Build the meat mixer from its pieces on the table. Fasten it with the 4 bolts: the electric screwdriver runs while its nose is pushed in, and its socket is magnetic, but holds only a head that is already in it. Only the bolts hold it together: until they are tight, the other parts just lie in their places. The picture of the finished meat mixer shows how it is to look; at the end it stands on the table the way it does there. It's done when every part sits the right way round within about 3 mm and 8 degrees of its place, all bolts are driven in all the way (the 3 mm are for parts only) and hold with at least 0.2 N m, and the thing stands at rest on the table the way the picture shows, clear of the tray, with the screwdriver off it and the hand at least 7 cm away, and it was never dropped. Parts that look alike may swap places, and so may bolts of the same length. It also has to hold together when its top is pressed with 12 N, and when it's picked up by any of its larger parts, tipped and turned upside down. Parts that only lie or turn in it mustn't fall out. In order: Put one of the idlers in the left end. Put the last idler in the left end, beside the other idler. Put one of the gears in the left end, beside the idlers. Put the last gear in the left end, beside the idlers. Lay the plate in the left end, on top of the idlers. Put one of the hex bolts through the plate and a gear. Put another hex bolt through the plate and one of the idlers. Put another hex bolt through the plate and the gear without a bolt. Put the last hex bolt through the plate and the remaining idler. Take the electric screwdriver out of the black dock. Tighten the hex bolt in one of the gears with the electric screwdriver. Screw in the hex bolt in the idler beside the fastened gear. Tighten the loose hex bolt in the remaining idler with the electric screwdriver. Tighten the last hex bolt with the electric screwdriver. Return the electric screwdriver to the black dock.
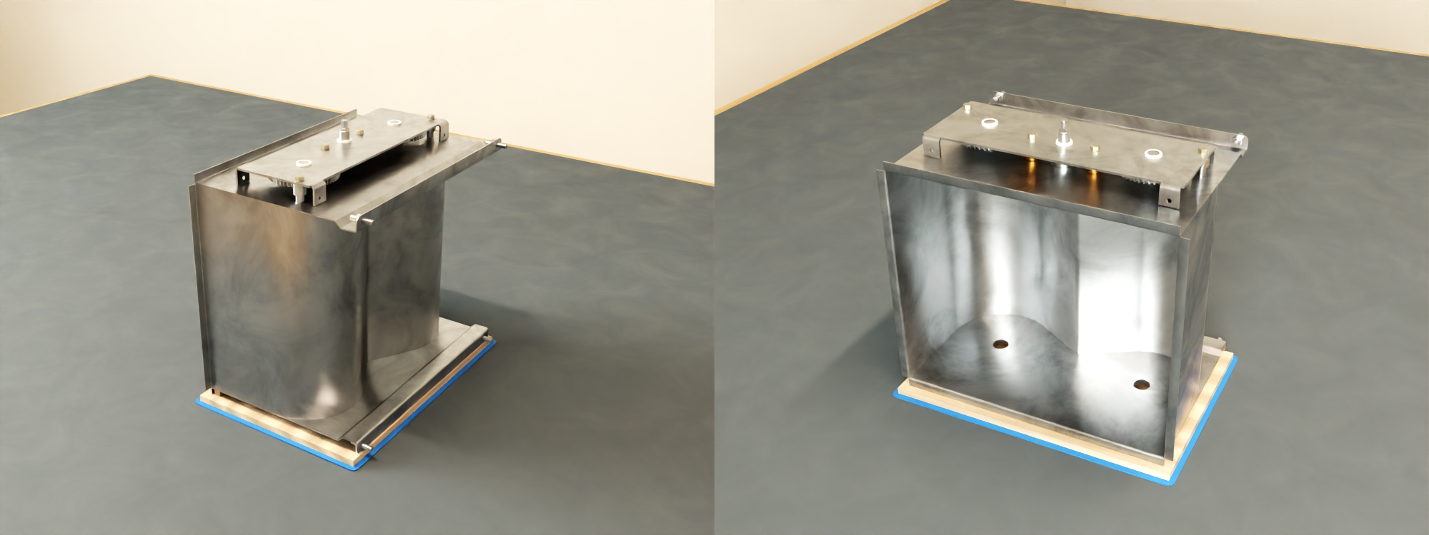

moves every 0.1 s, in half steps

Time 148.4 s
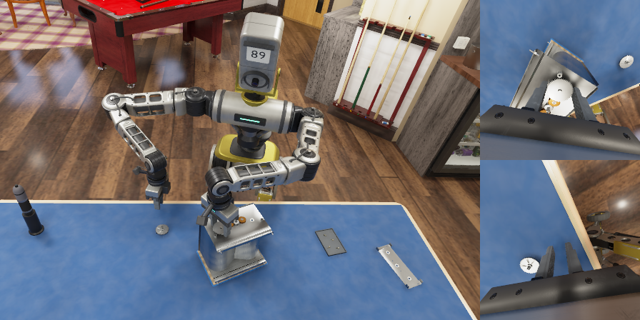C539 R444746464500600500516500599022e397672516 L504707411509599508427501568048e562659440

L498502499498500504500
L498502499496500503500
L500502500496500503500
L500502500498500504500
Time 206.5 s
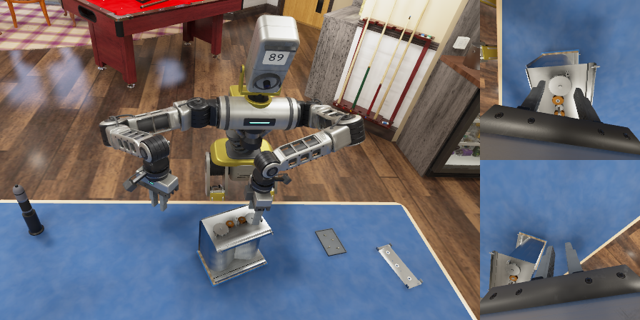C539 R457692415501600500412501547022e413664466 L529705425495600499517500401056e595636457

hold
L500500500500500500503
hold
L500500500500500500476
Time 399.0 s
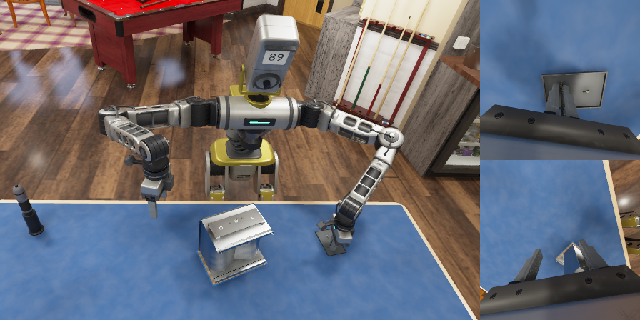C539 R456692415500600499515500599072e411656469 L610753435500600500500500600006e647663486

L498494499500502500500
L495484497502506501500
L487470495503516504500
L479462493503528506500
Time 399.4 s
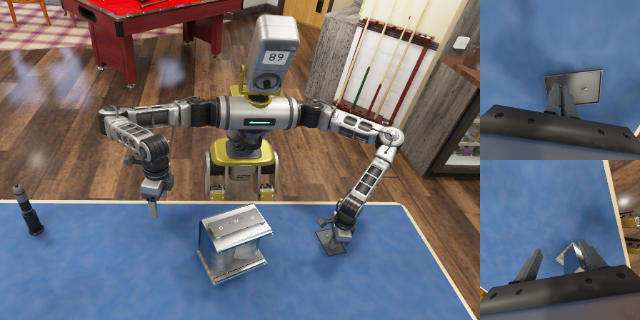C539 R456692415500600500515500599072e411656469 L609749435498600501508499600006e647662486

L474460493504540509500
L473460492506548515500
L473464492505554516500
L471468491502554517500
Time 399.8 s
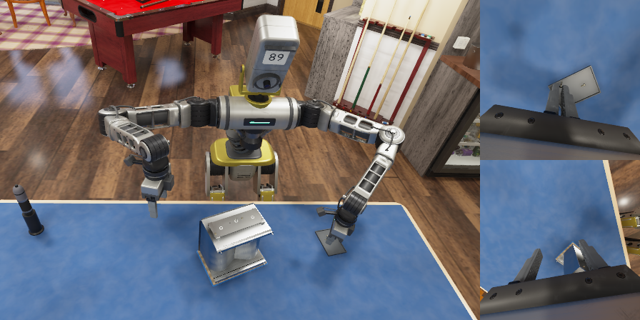C539 R456692415500600499515500599072e411656469 L603741433489599507543499590006e646660485

L468470492501554519500e491494488
L468472492500554521500
L469470490497554521500
L468470492497554521500
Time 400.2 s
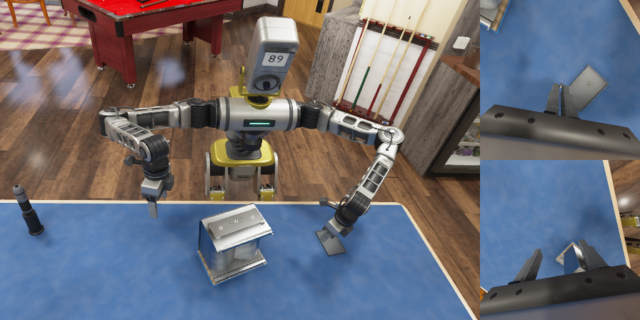C539 R456691415500600499515500599072e412657469 L596734431478597512574508566006e645660483

L467472493496554523500
L468472492493552526500
L471474491490550526500
R500500500 L470474493490550526500
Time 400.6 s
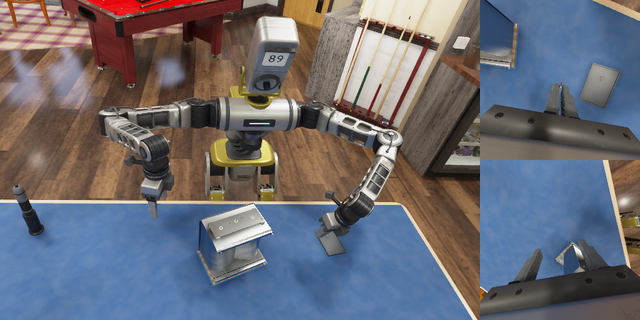C539 R456691415500600499515500599072e412657469 L589729429467593517591526533006e643661481

L468474492487548527500
L466474491486548529500
L468472492484548530500
L468474492483546532500e492508489
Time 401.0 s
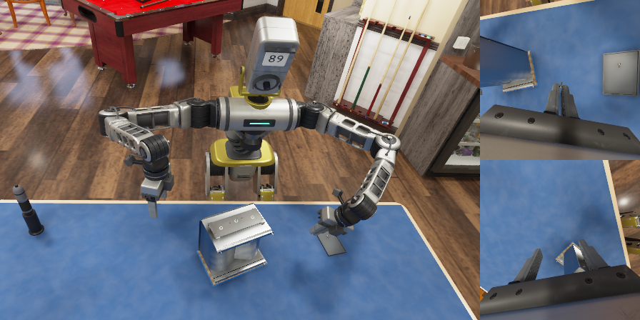C539 R456692415500600500515500599072e412657469 L582723427454586522588547497006e642664478

L468474492480544532500
L468476492480544532500
L468476492478542531500
L466474491477540533500
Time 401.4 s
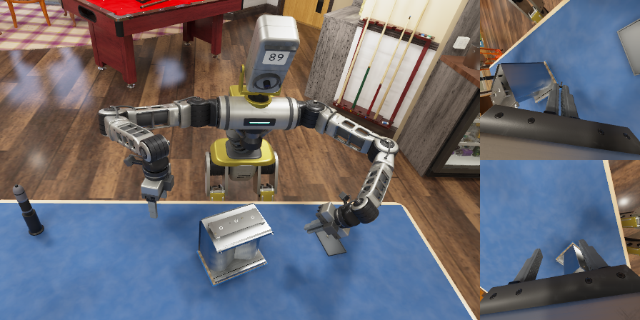C539 R456692415500600500515500599072e411656469 L576717426442578526568563463006e640667476

L468474492475540534500
L469476490474538536500
L468476492472536535500
L467476493471534536500
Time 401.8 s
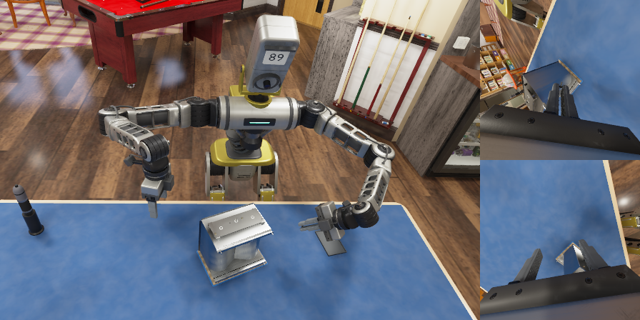C539 R456692415500600500515500599072e411656469 L569712424431567529537566435006e637671474

L470476493469532536500
L470476493468532537500
L468476492466530536500
L467478493466528536500
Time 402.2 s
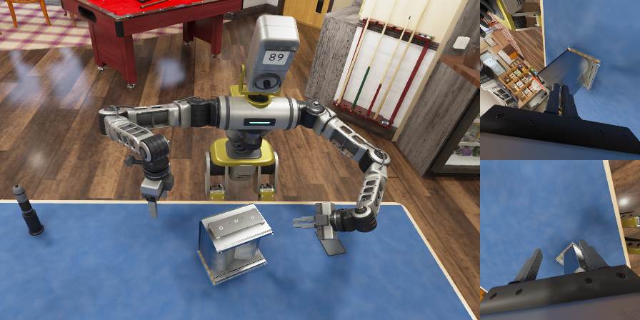C539 R456692415500600499515500599072e411656469 L562707422422554531503553415006e634676472

L467478493465526538500
L467478493464524540500
L468480492463522539500
L467480493464520537500
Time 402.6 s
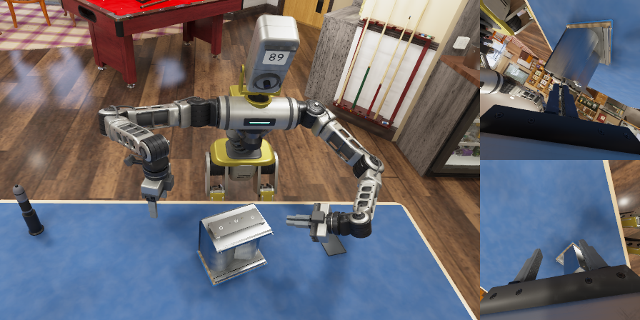C539 R456692415500600499515500599072e411656469 L555702420414539533476526406006e630682469

L467484493466516534500e482518492
L468488496470512529500
L474492497480508521500
L479496500488506514500
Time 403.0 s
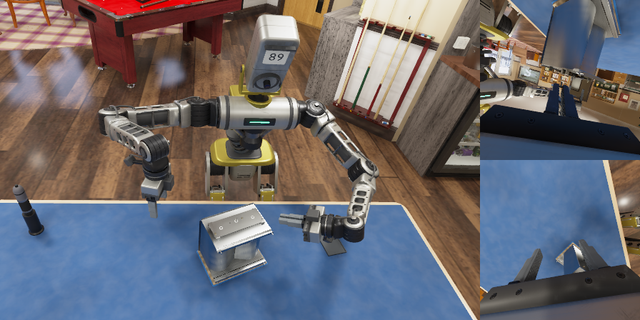C539 R456692415500600499515500599072e411656469 L549700420410529534465502406006e626686468

L489496499
hold
hold
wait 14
L497500501
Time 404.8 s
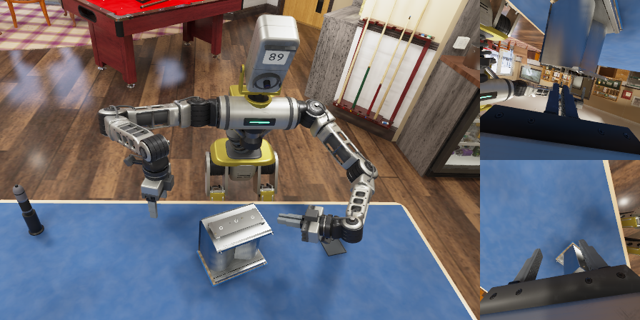C539 R456692415500600499515500599072e411656469 L548699420410528534465501406006e625686467

L488502505
L477502508
L465504513
L457506515497500501500
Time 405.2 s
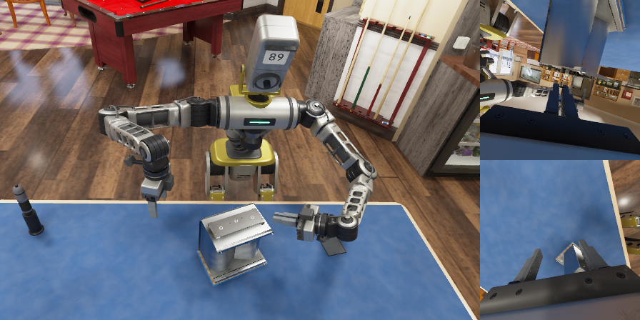C539 R456692415500600499515500599072e411656469 L544700421410528534465501406006e625687467

L456508517
L463508514
L475508509
L485506506
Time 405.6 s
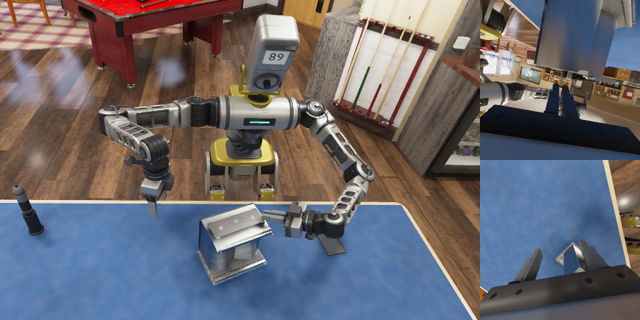C539 R456692415500600499515500599072e411656469 L536702424410528534465499406006e623689467

L496506503
L499504502
L500504500
L500506500
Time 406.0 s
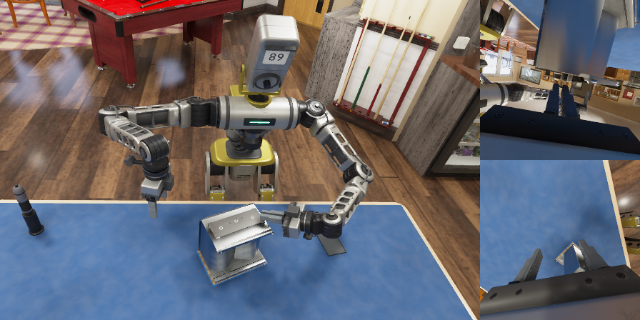C539 R456692415500600499515500599072e411656469 L535702425410528534465499406006e623690467

L500508500
L500506500
L500504500
hold
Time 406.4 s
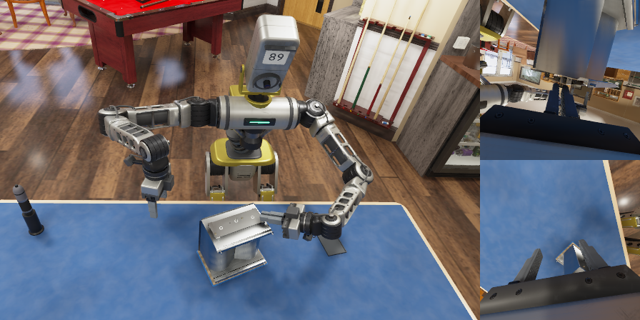C539 R456692415500600499515500599072e411656469 L535704425410528534465499406006e623690467

hold
hold
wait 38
L500502500
hold
